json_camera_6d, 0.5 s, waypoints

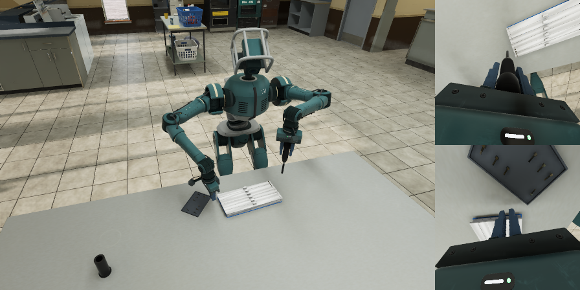R -23 261 1287, 13 80 59, -44 -48 76, 8. L 329 36 1236, 0 82 57, -97 -14 20, 35. Base. Camera 999, 0 -82 -57
{"right": {"position": [-0.023, 0.261, 1.287], "rotation": [-0.887, 0.362, -0.287, -0.442, -0.483, 0.756], "gripper": 0.008}, "left": {"position": [0.329, 0.036, 1.236], "rotation": [-0.242, 0.554, -0.797, -0.970, -0.136, 0.200], "gripper": 0.035}, "base": [0.000, 0.000, 0.000]}

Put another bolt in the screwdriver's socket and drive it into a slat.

{"right": {"position": [-0.077, 0.275, 1.273], "rotation": [-0.955, -0.158, 0.252, 0.297, -0.547, 0.783], "gripper": 0.009}, "left": {"position": [0.328, 0.037, 1.236], "rotation": [-0.242, 0.555, -0.796, -0.970, -0.136, 0.200], "gripper": 0.000}, "base": [0.000, 0.000, 0.000]}
